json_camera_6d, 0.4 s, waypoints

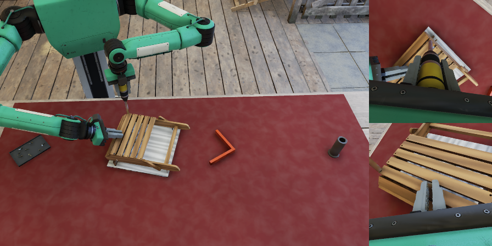R -276 47 1308, 76 12 64, 38 72 -58, 7. L -255 -131 1294, -1 63 77, 92 -29 25, 34. Base. Camera 1136, 1 -64 -77
{"right": {"position": [-0.276, 0.047, 1.308], "rotation": [0.531, -0.688, -0.494, 0.385, 0.716, -0.583], "gripper": 0.007}, "left": {"position": [-0.255, -0.131, 1.294], "rotation": [-0.385, -0.715, 0.583, 0.923, -0.294, 0.248], "gripper": 0.034}, "base": [0.000, 0.000, 0.000]}

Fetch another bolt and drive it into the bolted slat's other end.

{"right": {"position": [-0.276, 0.049, 1.310], "rotation": [0.535, -0.686, -0.494, 0.386, 0.718, -0.579], "gripper": 0.009}, "left": {"position": [-0.255, -0.128, 1.298], "rotation": [-0.385, -0.715, 0.584, 0.923, -0.294, 0.249], "gripper": 0.000}, "base": [0.000, 0.000, 0.000]}
